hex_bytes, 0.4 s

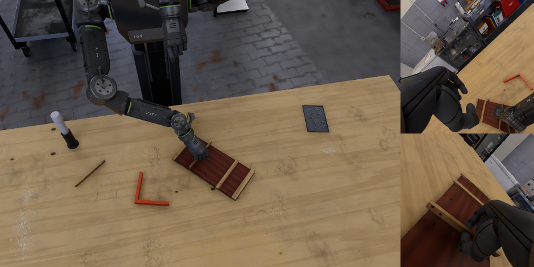R 11 1173 660, 7 100 -5, 76 -8 -64, 0, tips 15 32 90, 16 45 92, 5 38 54, -8 36 48, -18 35 44. L -81 691 732, 0 100 0, -19 0 98, 11, tips 14 -23 90, 14 -56 92, 5 -36 62, -9 -34 55, -18 -33 50. Base. Camera 1200, 1 84 55, 100 -1 0

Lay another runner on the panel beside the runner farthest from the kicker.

7F180D8558057D97FDFFF800800800800800800800800800800800800800800800800800800800800800DCE800800800800800800800800800800800800800800800800800800
